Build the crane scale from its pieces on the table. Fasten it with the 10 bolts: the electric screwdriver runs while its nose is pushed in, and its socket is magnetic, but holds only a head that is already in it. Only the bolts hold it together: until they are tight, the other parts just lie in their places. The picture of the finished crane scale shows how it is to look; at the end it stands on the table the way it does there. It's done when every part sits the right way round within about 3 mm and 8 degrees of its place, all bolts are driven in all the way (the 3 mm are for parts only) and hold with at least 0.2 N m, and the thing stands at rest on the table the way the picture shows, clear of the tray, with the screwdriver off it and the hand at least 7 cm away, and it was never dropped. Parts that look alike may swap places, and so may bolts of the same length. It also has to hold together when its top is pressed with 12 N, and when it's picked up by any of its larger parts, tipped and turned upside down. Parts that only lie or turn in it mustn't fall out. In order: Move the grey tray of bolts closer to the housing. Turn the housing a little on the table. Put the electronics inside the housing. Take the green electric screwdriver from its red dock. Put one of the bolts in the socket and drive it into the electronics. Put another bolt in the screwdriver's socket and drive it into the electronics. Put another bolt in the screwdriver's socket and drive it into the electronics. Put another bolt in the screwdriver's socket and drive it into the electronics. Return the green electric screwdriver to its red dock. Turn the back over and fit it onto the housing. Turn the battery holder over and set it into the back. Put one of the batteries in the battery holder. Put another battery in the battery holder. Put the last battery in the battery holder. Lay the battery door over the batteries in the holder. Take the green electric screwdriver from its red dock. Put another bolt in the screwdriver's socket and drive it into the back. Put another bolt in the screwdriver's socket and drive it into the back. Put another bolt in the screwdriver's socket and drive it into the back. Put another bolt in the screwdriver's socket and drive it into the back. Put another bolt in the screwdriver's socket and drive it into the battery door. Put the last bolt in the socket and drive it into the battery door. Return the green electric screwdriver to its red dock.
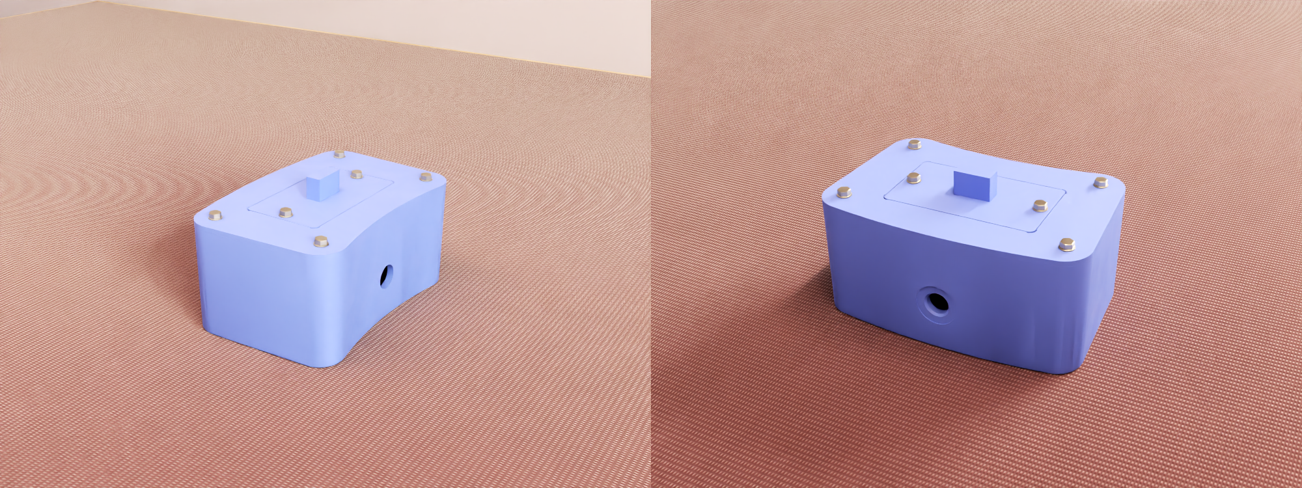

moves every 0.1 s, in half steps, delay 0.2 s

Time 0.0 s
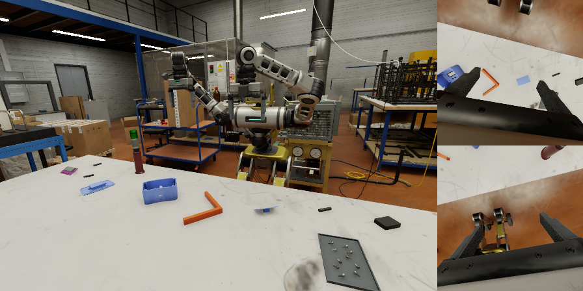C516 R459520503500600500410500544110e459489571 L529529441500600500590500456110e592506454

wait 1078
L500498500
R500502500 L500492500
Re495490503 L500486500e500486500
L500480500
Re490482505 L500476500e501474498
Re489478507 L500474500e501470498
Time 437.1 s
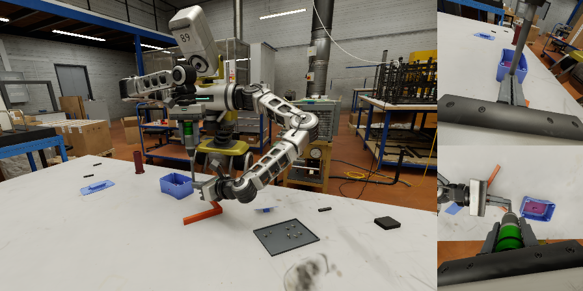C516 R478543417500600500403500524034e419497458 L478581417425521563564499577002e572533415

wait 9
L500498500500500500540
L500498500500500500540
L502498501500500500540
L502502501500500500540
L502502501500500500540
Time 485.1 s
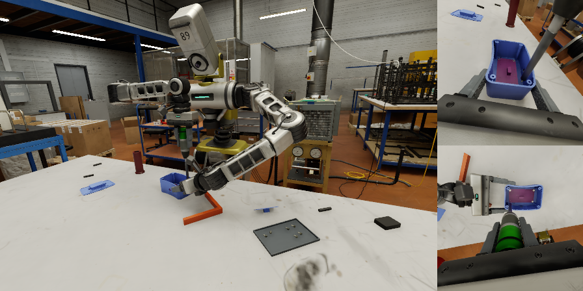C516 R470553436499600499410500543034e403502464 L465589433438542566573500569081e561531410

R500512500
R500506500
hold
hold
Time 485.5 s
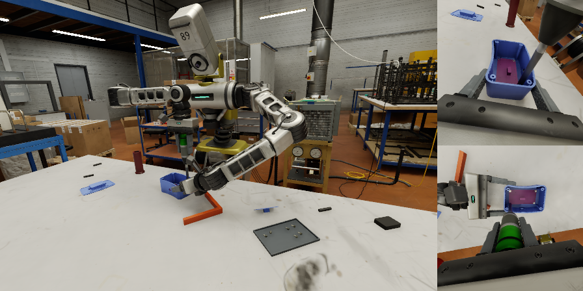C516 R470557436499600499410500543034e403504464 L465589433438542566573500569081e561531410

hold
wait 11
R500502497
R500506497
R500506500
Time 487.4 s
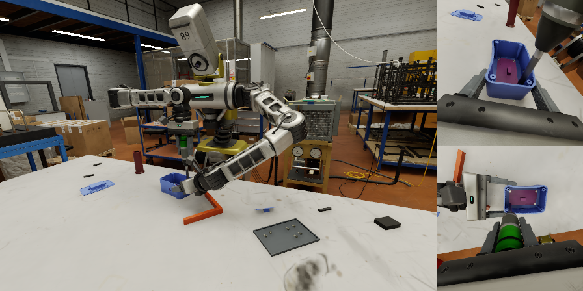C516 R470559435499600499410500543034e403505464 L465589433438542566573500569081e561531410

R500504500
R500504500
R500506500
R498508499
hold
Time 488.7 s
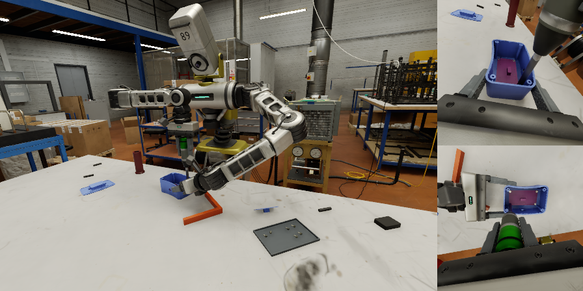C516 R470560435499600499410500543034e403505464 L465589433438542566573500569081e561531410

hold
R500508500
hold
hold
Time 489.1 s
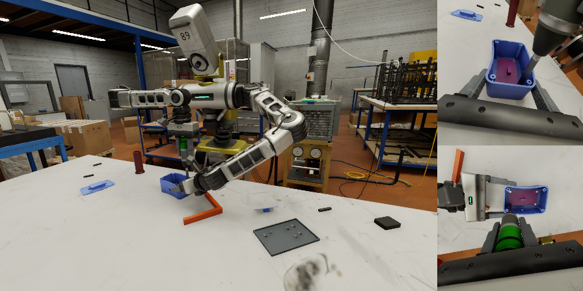C516 R470560435499600500410500543034e403506464 L465589433438542566573500569081e561531410

R498508499
hold
hold
R500508500
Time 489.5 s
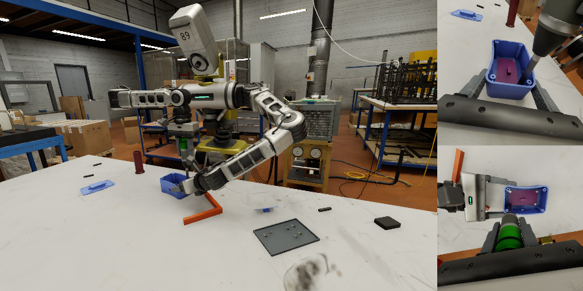C516 R470560435499600500410500543034e403506464 L465589433438542566573500569081e561531410

hold
hold
hold
hold
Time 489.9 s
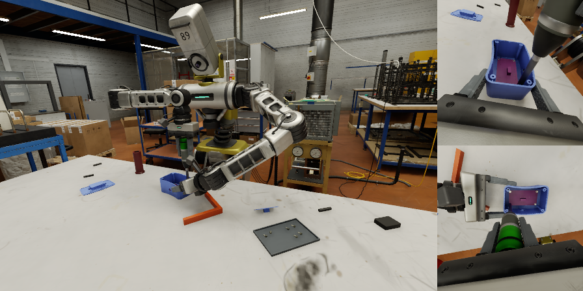C516 R470560435499600499410500543034e403506464 L465589433438542566573500569081e561531410

R498508499
hold
hold
R500508500
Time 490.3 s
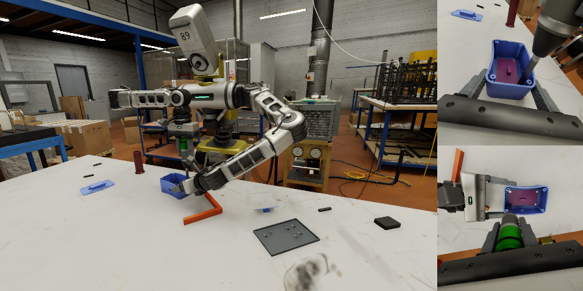C516 R470561435499600500410500543034e403506464 L465589433438542566573500569081e561531410

hold
hold
R498508499
hold
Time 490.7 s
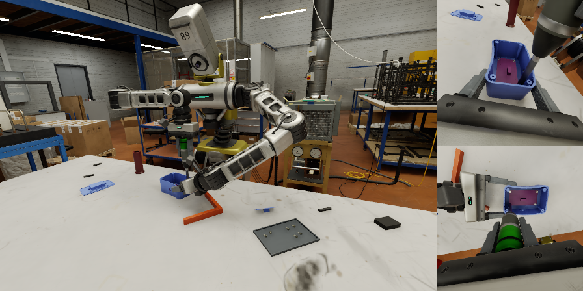C516 R470561435499600499410500543034e404506464 L465589433438542566573500569081e561531410

hold
R500508500
L502508501
hold
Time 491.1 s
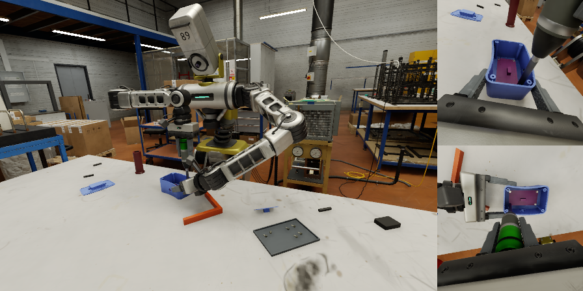C516 R470561435499600500410500543034e403506464 L465589433438542566573500569081e560531410

hold
R498508499
hold
hold
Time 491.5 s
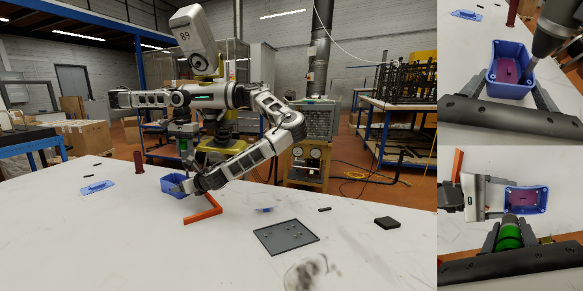C516 R470561435499600500410500543034e403506464 L465589433438542566573500569081e560531410

Re499524502
Le498496499
hold
hold
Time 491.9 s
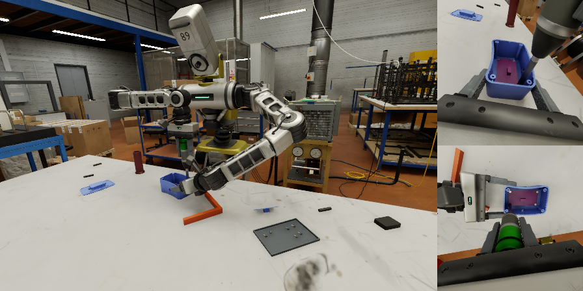C516 R470561435499600500410500543034e403508464 L465589433438542566573500569081e561531410

hold
hold
hold
hold
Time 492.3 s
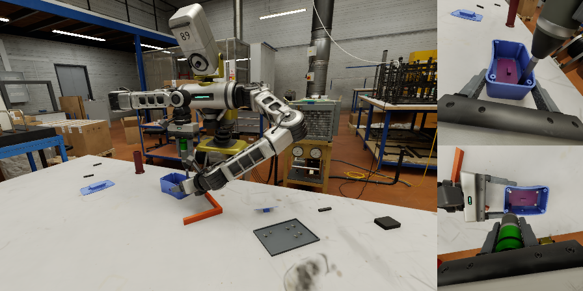C516 R470561435499600500409500542034e403507464 L465589433438542566573500569081e560530410

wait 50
R500506500
R500498500
R500486500
R500468500
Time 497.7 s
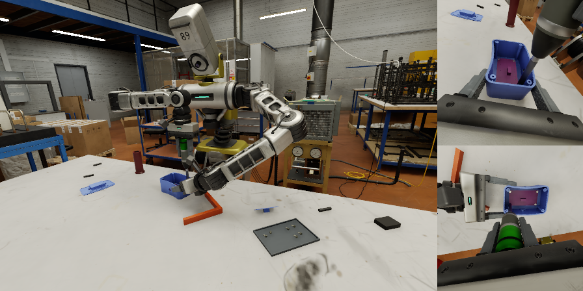C516 R470561435499600500410500543034e403507464 L465589433438542566573500569081e560530410

R500446500
R500436500
R497438500 L502508501498500499519
R492442506
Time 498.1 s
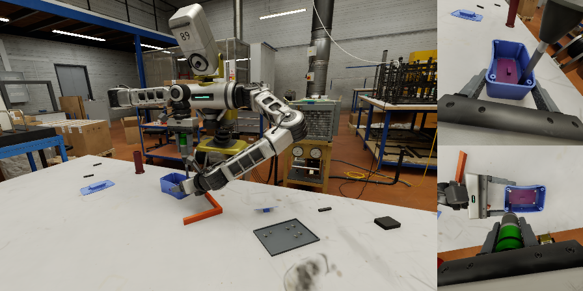C516 R470553436499600499410500543034e404502464 L465589433438542566573500569081e560530410

R483446514
R465458528 L498498499
R447470541e448482540 L501498496
R433480554e432478558 L509492487
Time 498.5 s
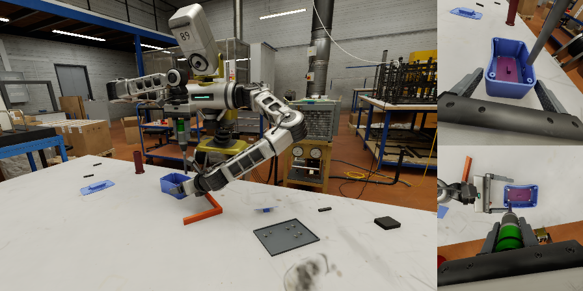C516 R467541438500600499410500543034e400497467 L465590433438543566573500569100e560531410

R425484560 L518482479
R420486563 L527472471
R417486563e430502585 L534468466
R419484565 L530472471
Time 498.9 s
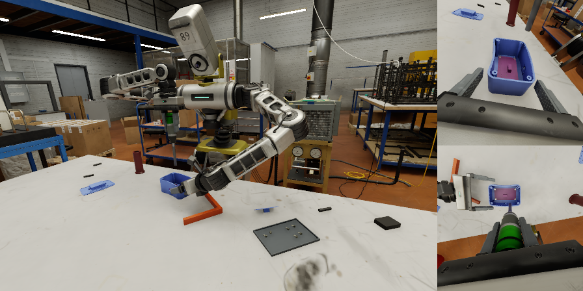C516 R452537449500600499410500543034e386495481 L467588429438543565573500569100e563528410

R423482566 L521478478
R421482565 L510488488
R421484565501500498500e456508610 L504496495
R419484565
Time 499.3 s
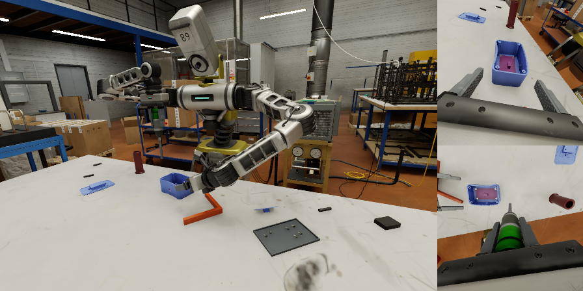C516 R435534463500600499410500543034e373496501 L473582424438543565572500569100e567526411

R419484565
R419486565
R420486563
R424488561
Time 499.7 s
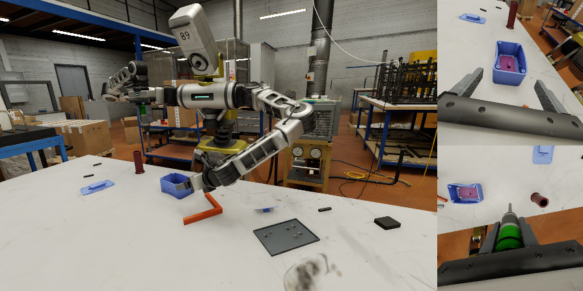C516 R418530477501600499410501543034e368500527 L473582423438543566573500569100e567525411

R431492557
R444502544
R458512530
R476516516
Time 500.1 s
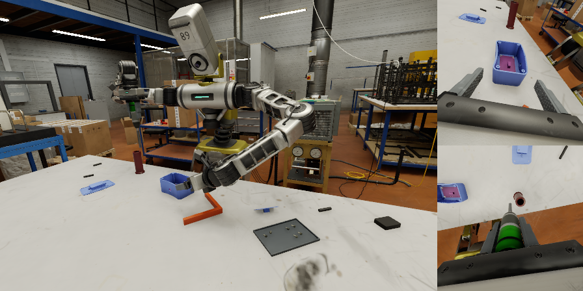C516 R403529490501600499410501543034e370504549 L473582423438543566573500569100e567525411

R490514505
hold
R500502500
hold
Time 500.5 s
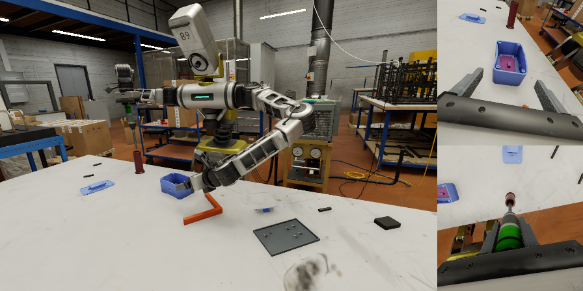C516 R399532493500600500410500543034e372505554 L473582423438543566573500569100e567525411

hold
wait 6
R500500500
R500504500
R500514500
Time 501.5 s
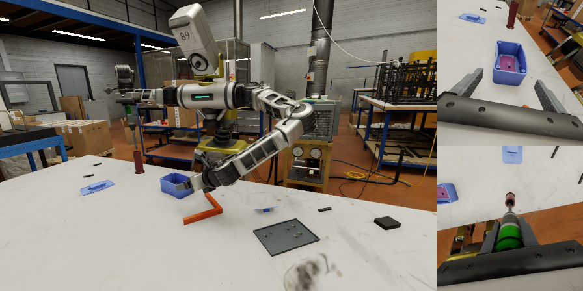C516 R399532493500600500410500543034e372505554 L473582423438543566573500569100e567525411

R498528499
R498542499
R500556500
R502564501
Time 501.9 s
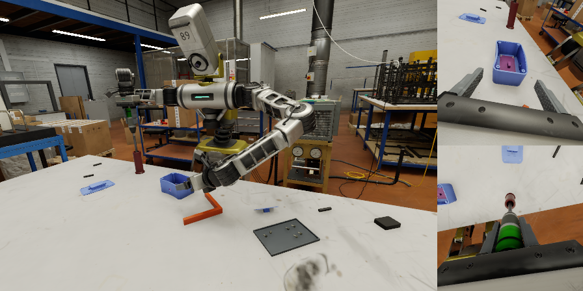C516 R398538492500600500410500543034e373506556 L473582423438543566573500569100e567525411

R502564501
R500560500
R500552500
R500538500
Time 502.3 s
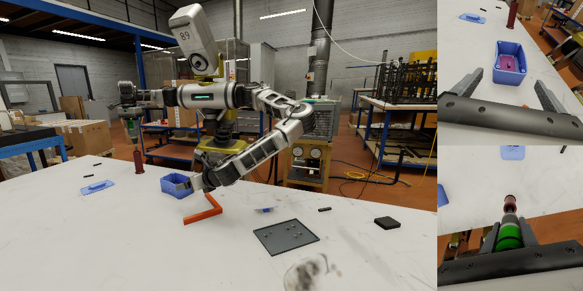C516 R398552492500600500410500543034e375507560 L473582423438543566573500569100e567525411

R502522501
R502512501
hold
hold
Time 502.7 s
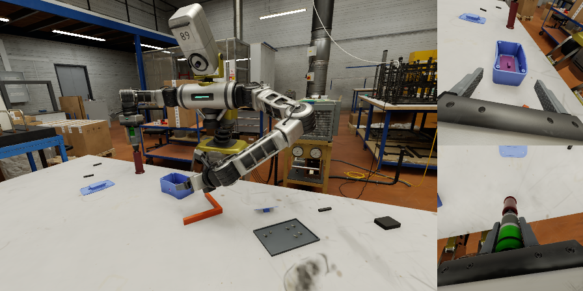C516 R399559493500600500410500543034e375507561 L473582423438543566573500569100e567525411

hold
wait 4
R500502500
R501506498
R501510498
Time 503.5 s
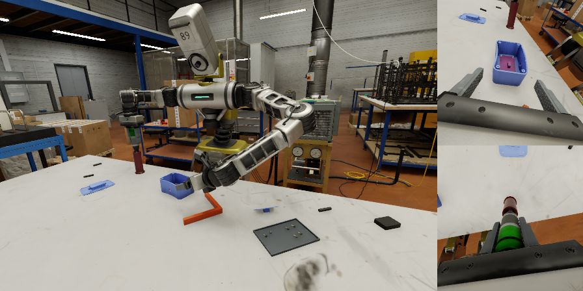C516 R399559492500600500410500543034e375507561 L473582423438543566573500569100e567525411

R500510500
R500508500
R500506500
R501504498
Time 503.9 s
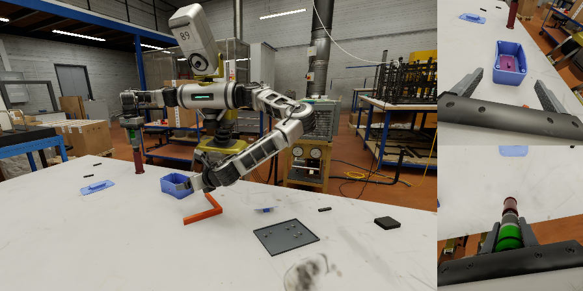C516 R399561492500600500410500543034e375507561 L473582423438543566573500569100e567525411

hold
hold
hold
hold
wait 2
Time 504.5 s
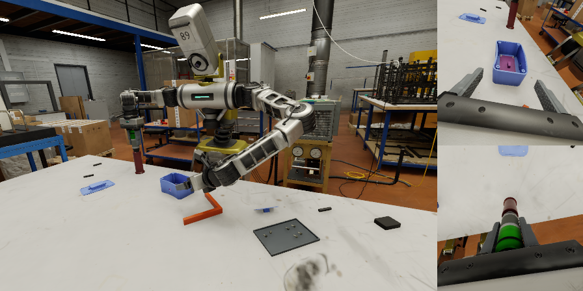C516 R399562492500600500410500543034e375507561 L473582423438543566573500569100e567525411

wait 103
R501502498500500500525
hold
R500502500
hold
hold
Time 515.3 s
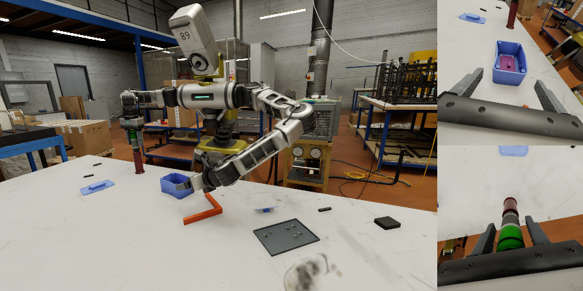C516 R399562492500600500410500543059e375507560 L473582423438543566573500569100e567525411

hold
R500498500
R500492500
R500480500
R502462501
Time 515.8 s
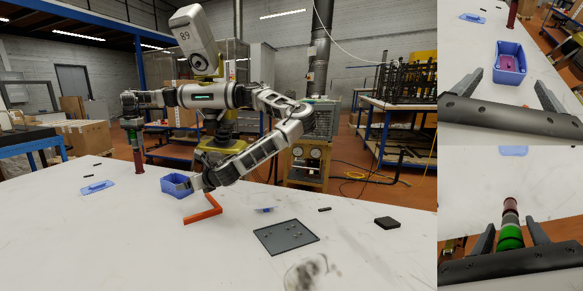C516 R399562492500600500410500543059e375507560 L473582423438543566573500569100e567525411

R502448501
R500440500
R499436502
R500436500
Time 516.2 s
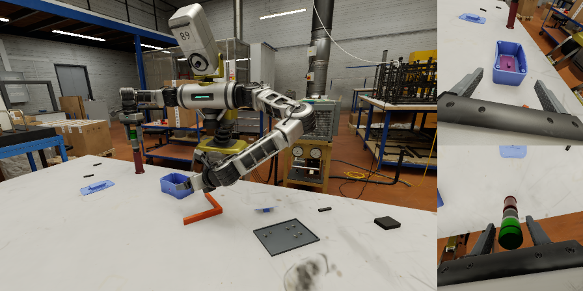C516 R399553492500600500410500543059e374506560 L473582423438543566573500569100e567525411

R498440496
R493454484500502497500
R486470470497506495500
R475496450496510492500
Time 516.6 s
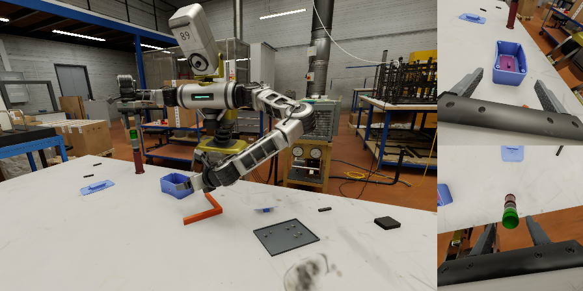C516 R398540492500600500410500543059e372506555 L473582423438543566573500569100e567525411

R465520433496512489500e487498463
R460544424498514490500
R459556425498516493500
R455566433498516496500
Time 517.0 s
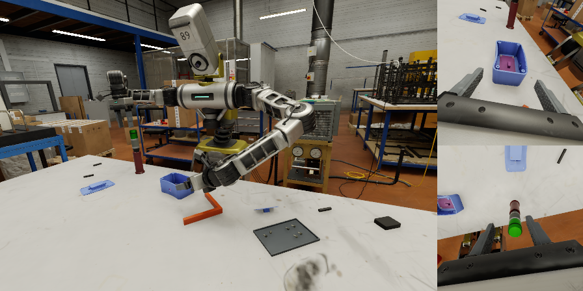C516 R392540480507600497414507550059e370506547 L473582423438543565573500569100e567524411

R452568439498516499500e493510465
R452574446499516502500 Le504504501
R451576450499514504500e494514464
R451582459502512507500
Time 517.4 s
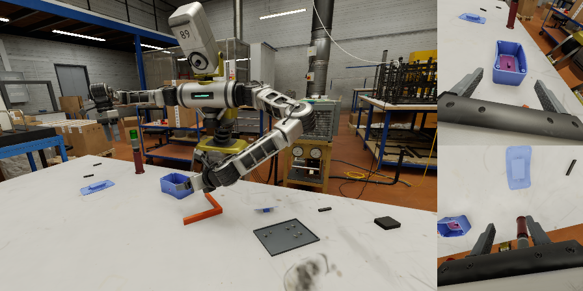C516 R383554466510599496420510560059e368510538 L473582423438543565573500569100e567524411

R450582466504510508500
R451592474504510508500
R453590478504508511500
R462582486502506510500
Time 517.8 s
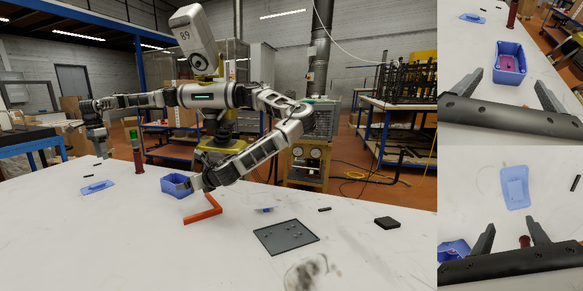C516 R373571458506600498426506566059e367514530 L473582423438543565573500569100e567525411

R474572491502504507500
R488554495
R497534497
hold
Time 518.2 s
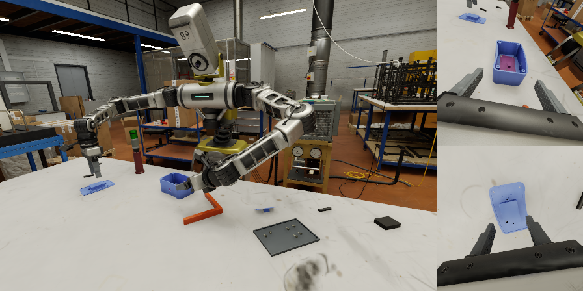C516 R366588455500600500428500570059e368518525 L473582423438543565573500569100e567525411

R500504500
R500500500
hold
hold
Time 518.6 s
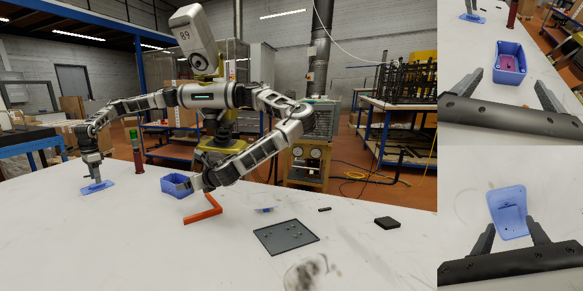C516 R366591455500600500428500570059e368519525 L473582423438543566573500569100e567525411

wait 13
R500502500
R500506500
R498510499
R498516499500498500500
R498522499
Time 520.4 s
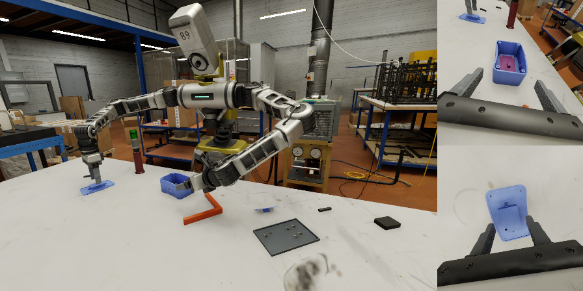C516 R365592455500600500428500570059e368520525 L473582423438543566573500569100e567525411

R498522499
R501518498
R501512498
R500506500
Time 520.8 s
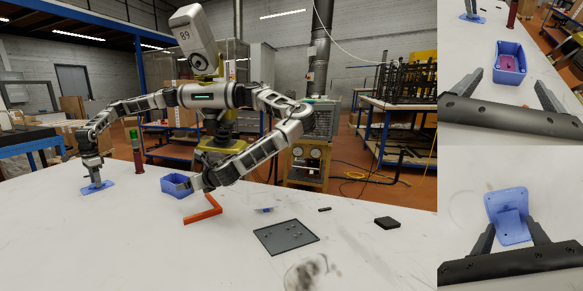C516 R365596454500600500428500569059e368521524 L473582423438543566573500569100e567525411

hold
R500502500500500500460
R500502500500500500460
R500500500500500500460
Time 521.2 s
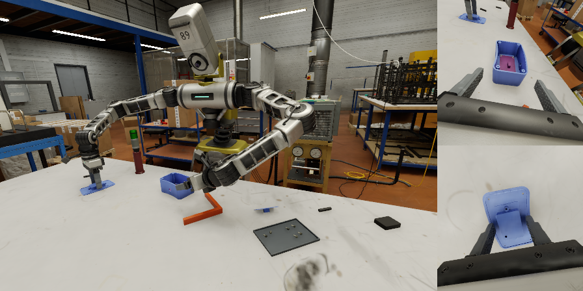C516 R365597454500600500428500569045e369521524 L473582423438543566573500569100e567525411

R500500500500500500490
R500500500500500500490
R500500500500500500490
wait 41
L500500500500498500496
R500494500 L500496503507498498500
R502484501 L502490507517498496500
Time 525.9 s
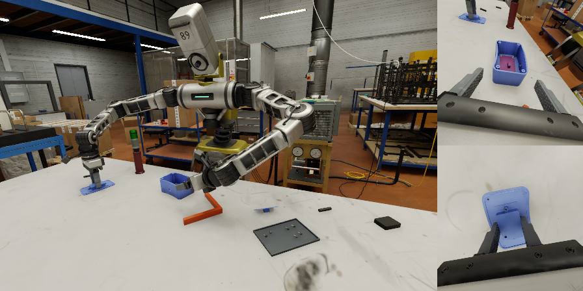C516 R365597454500600500428500569040e369521524 L473582423438543565572500569096e567525411

R506466500498498499500e496482507 L501480511529494491500
R513452500498498496500 L501468517543492487500
R534448497495498490500 L500462521551490483500
R557450491489496485500 L500462521555488481500e500502500
